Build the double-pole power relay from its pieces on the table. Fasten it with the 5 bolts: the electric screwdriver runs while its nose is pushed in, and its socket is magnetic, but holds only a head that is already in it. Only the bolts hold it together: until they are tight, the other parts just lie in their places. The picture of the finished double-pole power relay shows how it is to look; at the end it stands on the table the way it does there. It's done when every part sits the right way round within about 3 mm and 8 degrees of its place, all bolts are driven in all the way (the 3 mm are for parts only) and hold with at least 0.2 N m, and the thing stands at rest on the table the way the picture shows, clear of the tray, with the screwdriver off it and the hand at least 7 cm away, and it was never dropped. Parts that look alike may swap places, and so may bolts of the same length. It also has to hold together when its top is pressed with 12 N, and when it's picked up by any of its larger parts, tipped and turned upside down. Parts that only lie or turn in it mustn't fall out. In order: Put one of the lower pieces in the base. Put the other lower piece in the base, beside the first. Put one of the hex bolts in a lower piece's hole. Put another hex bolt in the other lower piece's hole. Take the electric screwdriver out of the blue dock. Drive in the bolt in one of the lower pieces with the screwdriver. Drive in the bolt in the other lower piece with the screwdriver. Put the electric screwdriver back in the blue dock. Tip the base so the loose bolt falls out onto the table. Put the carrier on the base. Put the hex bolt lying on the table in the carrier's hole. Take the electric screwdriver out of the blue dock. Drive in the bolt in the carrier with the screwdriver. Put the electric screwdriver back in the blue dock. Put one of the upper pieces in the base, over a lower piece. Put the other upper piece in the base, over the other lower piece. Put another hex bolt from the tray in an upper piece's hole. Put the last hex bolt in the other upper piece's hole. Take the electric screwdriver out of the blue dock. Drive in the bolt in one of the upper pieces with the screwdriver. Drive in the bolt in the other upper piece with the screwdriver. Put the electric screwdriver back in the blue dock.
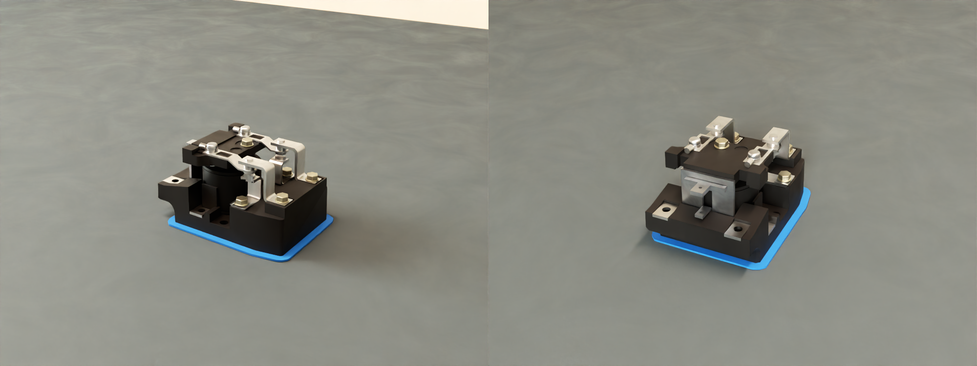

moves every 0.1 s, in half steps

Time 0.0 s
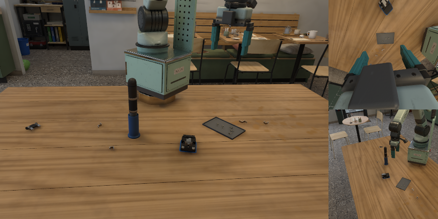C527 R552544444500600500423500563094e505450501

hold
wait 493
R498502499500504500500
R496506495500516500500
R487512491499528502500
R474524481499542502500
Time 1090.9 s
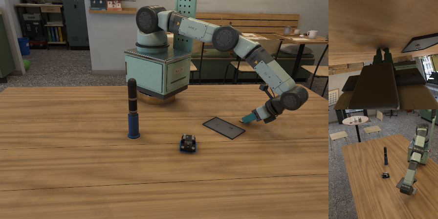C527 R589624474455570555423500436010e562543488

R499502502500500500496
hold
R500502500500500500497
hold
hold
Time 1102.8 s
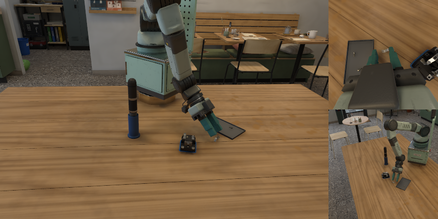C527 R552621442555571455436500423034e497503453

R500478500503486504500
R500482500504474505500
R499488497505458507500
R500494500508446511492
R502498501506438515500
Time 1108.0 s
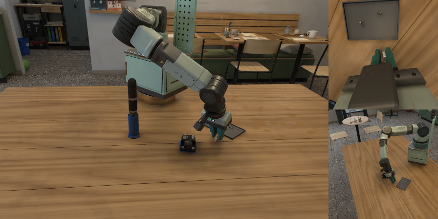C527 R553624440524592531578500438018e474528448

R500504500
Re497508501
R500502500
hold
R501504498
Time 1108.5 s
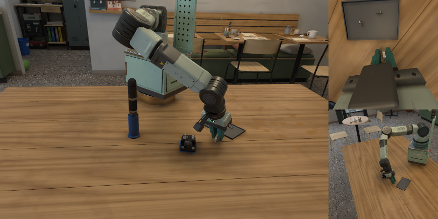C527 R553625440524592531578500438018e474529448

hold
hold
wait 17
R498500499500498500482
hold
R500500500
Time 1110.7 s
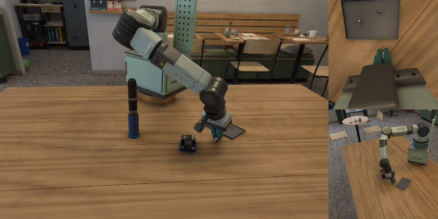C527 R553625440524592531579500438007e474530448

hold
hold
hold
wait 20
R496488500496498503500
R491472500493496505500
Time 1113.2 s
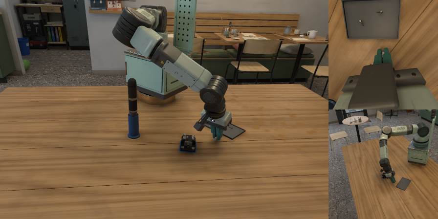C527 R553624440523592530579500439007e474529448

R478464495483488511500
R464468491471478520500
R454474488461470524500
R445476484455466528500e533410516
R440480481449464527500
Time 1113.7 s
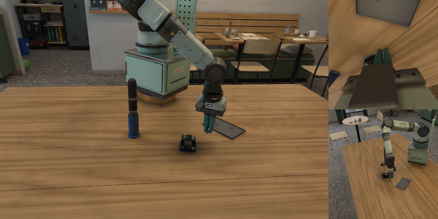C527 R541616437500600499592500460007e479508451

R439486482449464522500
R443492487452466517500e522446519
R451498489457470513500
R470508493467480507500
R482516495479488505500
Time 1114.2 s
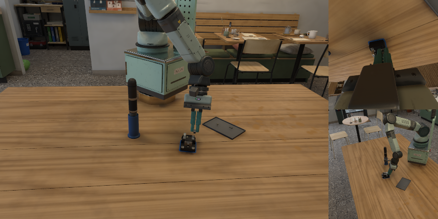C527 R529615434494593463599500484007e483496455

R489516499490492501500
R496508500
R498504499
hold
R500502500499500502500
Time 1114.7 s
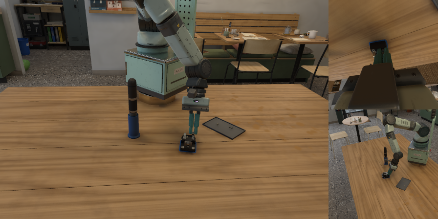C527 R528617433495591458599500487007e483498454

hold
hold
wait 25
R500502500
R500504500
hold
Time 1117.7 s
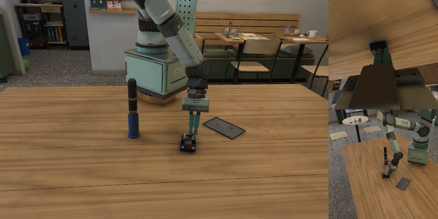C527 R528618434494591458599501487007e483499454

R500502500
R502502501
R502504501
hold
R500502500
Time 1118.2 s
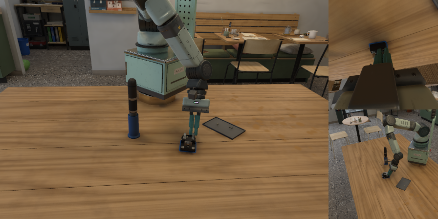C527 R528619434494591458599501487007e484500453

R500502500
R500504500
R500500500
hold
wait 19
R500502500
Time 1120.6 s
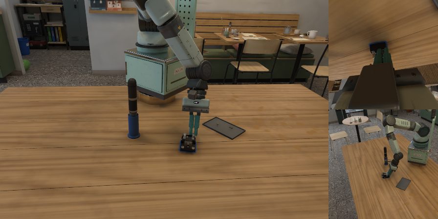C527 R528619434494591458599501487007e484500453

hold
R498502499
hold
R498502499
hold
R500502500
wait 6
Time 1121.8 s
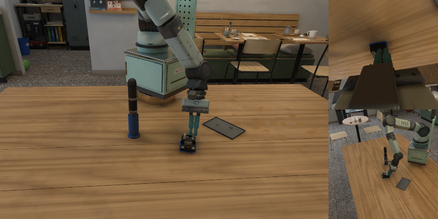C527 R528619433494590458599501487007e484500453

Re535476508
hold
R500502500
hold
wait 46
R500502500500500500514
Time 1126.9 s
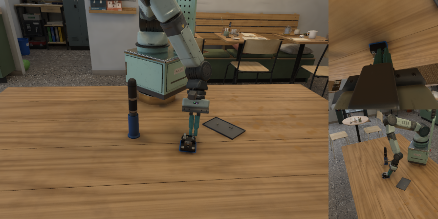C527 R528619433494590458599501487007e488497454

R500502500500500500506
hold
hold
hold
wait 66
R500498500
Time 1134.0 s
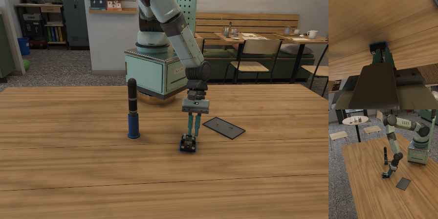C527 R528619433494591458599501487013e488497454

R500496500
R500492500
R499486502
R501482503
R503478504
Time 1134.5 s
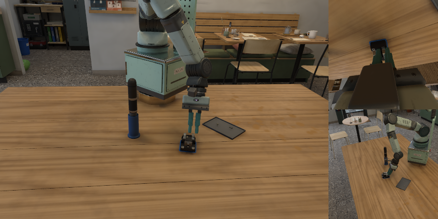C527 R528616434494590458599501487013e488494455

R509476509497502501500
R518474521491504500511
R534480537483508502500
R552490551474512506500
R561502559467514507500
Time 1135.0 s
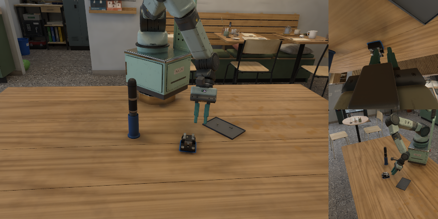C527 R535611441490585448598500482024e498494457

R566508562464514508500
R569512565466514508500
R567514564467514509500e639580533
R562520562467512509500
R546524548472512510500
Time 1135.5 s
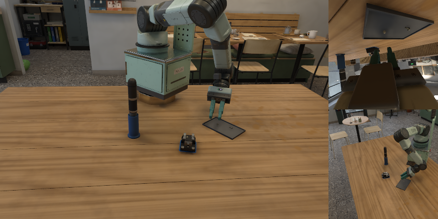C527 R554615460475561425595500469024e534513463

R532526533480508507500
R521528521488504505500
R510520508
hold
R500504500
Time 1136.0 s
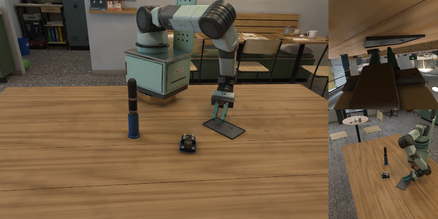C527 R557620463471554421594500466024e545523469

hold
R500502500
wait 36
R500502500500500500490
R502504501
R501506503
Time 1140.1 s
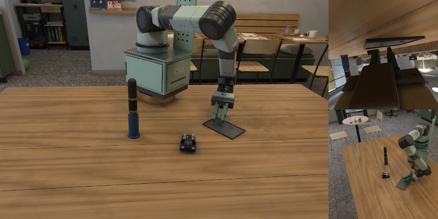C527 R557621464471555421594500466016e546524469

R499506502500498500500
R500506500
R500506500
R500506500
R498504499
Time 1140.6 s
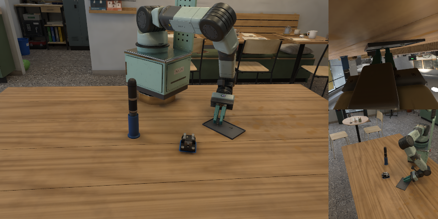C527 R557622464472555421594500467014e546525470

R500502500
hold
hold
R500502500
hold
R500504500
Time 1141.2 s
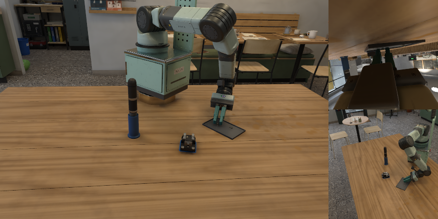C527 R557623464472555421594500466014e546525470

hold
R501502498
R500500500
R500500500
hold
hold
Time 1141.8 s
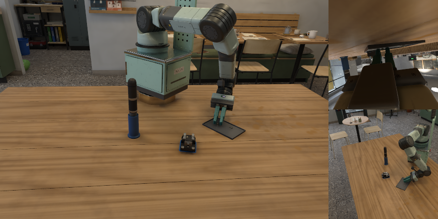C527 R557623464472554421594500466014e546526470

hold
hold
hold
R500502500
hold
hold
hold
hold
hold
hold
hold
hold
hold
hold
hold
hold
hold
hold
hold
hold
hold
hold
hold
hold
hold
hold
hold
hold
hold
hold
hold
hold
hold
R500502500500500500486
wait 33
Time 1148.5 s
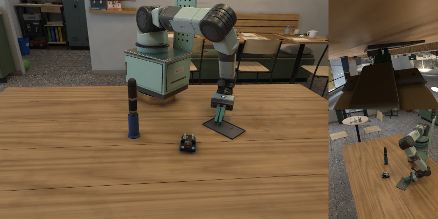C527 R557623464472554421594500466006e547526470

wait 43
R500500500
R496486498503506499500
R493472496506512497500
R487472491513526493500
R482480488519542490500
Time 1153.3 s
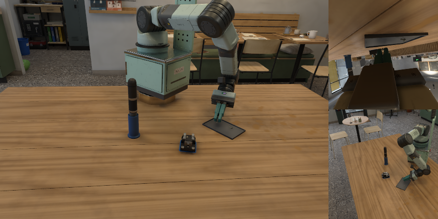C527 R556619463466559427590500457006e542521467

R477484483523554487500e434478459
R477488483523558483500
R476490482521560478500
R474490481518560476500
R474492481516560475500e410492464
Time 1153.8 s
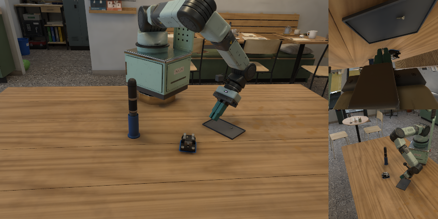C527 R550615458448578465555500417006e523515457

R474492481513560473500
R471494482509562471500
R473494483507560470500e401492480
R472494480504560468500
R472494480501560469500
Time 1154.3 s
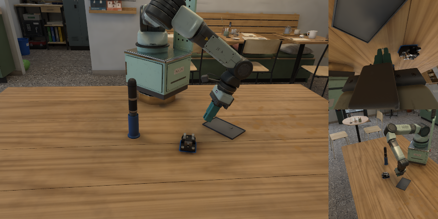C527 R543613454460591497507500400006e497513450

R472496480496560470500e401492498
R472498480493560471500
R472498480490560472500
R472498480486560472500e413486514
R474498481482560474500
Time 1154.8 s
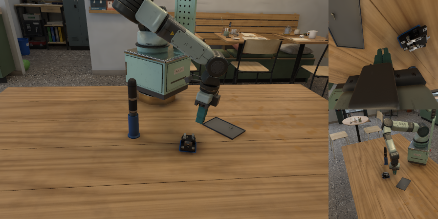C527 R536613448488599506452499412006e472510451

R474498481481560476500
R471498482478560479500e441484520
R471500482476562482500
R476502482475560484500
R476502482473560487500e471512507
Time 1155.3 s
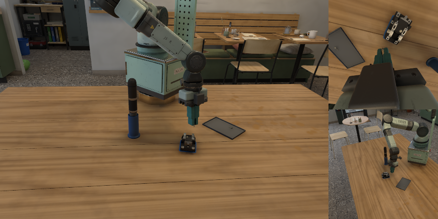C527 R529612443506599487413499451006e458506456

R476502482471560491500
R476504482470560493500
R481506485472554496500
R483510489478546499500
R487516491484532500500
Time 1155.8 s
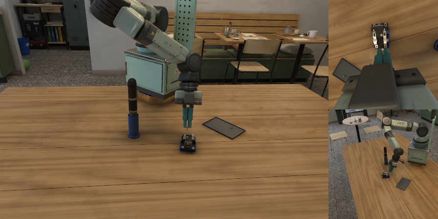C527 R522614438498591458400500505006e457514454

R490520492490516501500
R495516497496506503500
R498508499
R500504500
hold
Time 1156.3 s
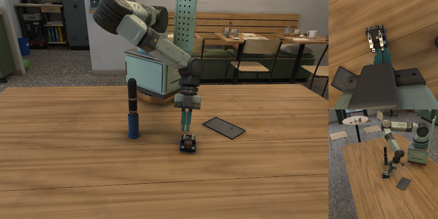C527 R521617437493589455401499513006e459518453

R500502500
R499502502
hold
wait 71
R500502500
R500504500
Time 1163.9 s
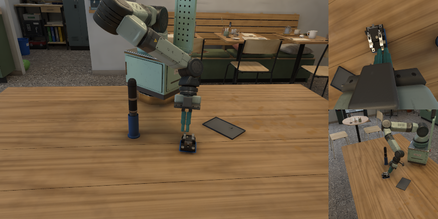C527 R521618437494589455401499513006e459519453

R502506501501500498500
hold
R500504500
hold
R500504500
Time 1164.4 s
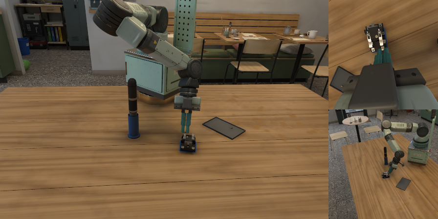C527 R521619438494589455401500513006e458520453

hold
R500502500
R498502499
R501504498
hold
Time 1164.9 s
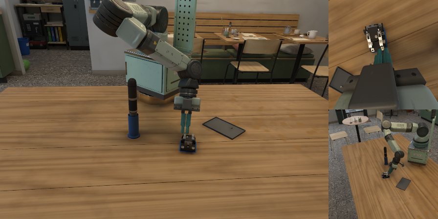C527 R521620437494589455401500513006e459521453

R500502500
R500502500
R500502500
R500502500
R500502500
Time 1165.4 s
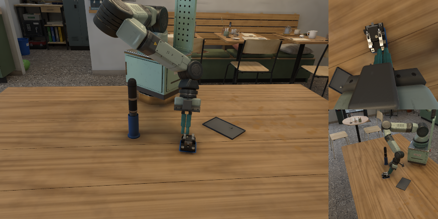C527 R521620437494589455401500513006e459521452

hold
R500502500
R500500500
hold
hold
hold
hold
hold
hold
R500502500
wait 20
R499502502
hold
hold
R499502502
hold
hold
hold
hold
hold
hold
hold
hold
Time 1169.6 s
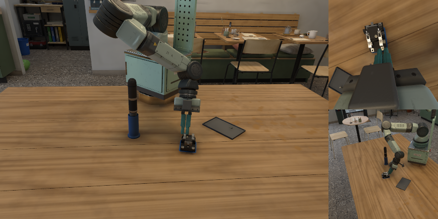C527 R521620437494589455401500513006e459521452

Re508492498
hold
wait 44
R499502502502500501509
hold
hold
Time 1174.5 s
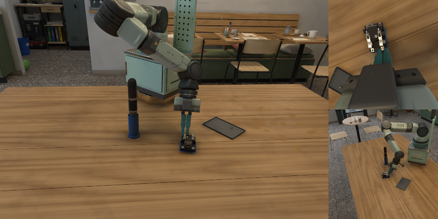C527 R521620437494589455401500513006e460520452

hold
R500502500
hold
R500502500500500500514
hold
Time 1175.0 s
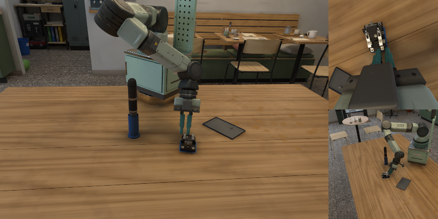C527 R521621438494589455401499513019e460520452

R501500498500500500490
hold
hold
hold
hold
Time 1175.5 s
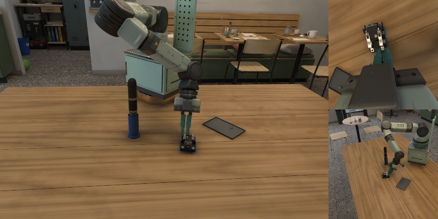C527 R521621438494589455401500513009e460520452

hold
hold
R500500500
R500498500500500500506
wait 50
R500498500
R499494502
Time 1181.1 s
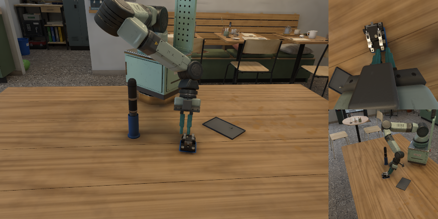C527 R521620438494589455401500513015e460520452

R501488503
R503482504
R511474509507498499500
R520470513517494498500
R536478518531486497500
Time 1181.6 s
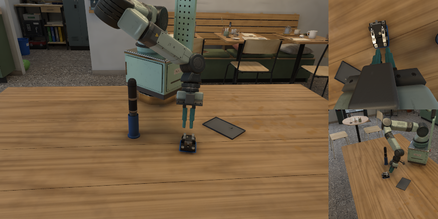C527 R524614440496593463400499509015e460514453

R552488522545480497509
R565492527553476499500e530498491
R572494531559476501500
R574500532560476503500e555552478
R580502533563474505500
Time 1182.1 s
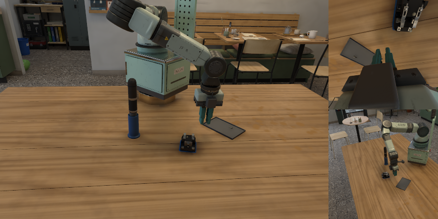C527 R542613448497599513401499487022e469516450

R581504535563472510500
R581504535559472512500e617584487
R577508533559474514500
R570512530557476517500
R563516526549476518500
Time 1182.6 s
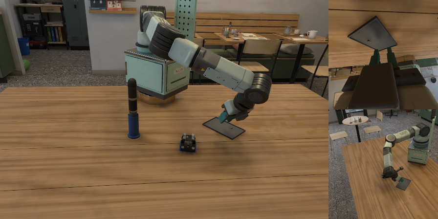C527 R563614457476576560407500463024e502538449

R552522522540480518500
R533526516527486513500e609550546
R518528510512492507500
R508518502503498504500e534508517
R503508499
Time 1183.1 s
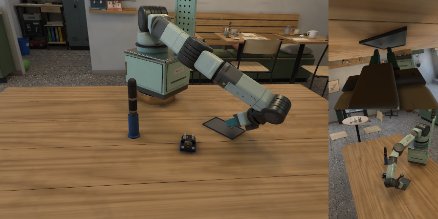C527 R569620460465562570411500455024e527550459

R502502496
hold
R500502500
hold
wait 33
R500500500500498500490
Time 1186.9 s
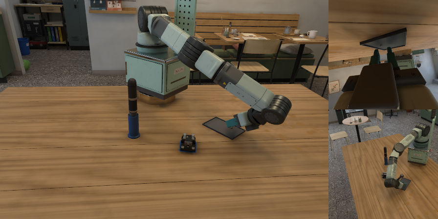C527 R569620460465563569411500455024e528550459

R502504501500490500500
R501506503500482500500
R501508503500478500500
R502506501500478500500e537498520
R502506501500486500500
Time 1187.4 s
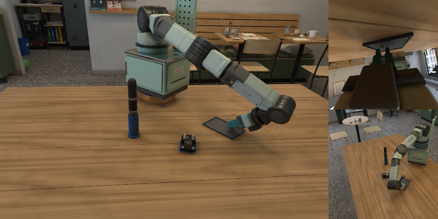C527 R570622460454563563420500441014e534551463

R500506500
R497506501
R499504502
R500502500
R501502498
